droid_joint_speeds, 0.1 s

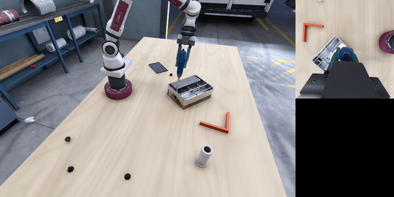R joints -19 20 100 -45 84 99, 357 42 223, -3 -36 -93, -100 10 0, 29. Camera 400 -648 591, -23 71 -66, 95 30 0

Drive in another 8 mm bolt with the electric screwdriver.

[0.00, 0.00, 0.00, 0.00, 0.00, 0.00, 1.00]
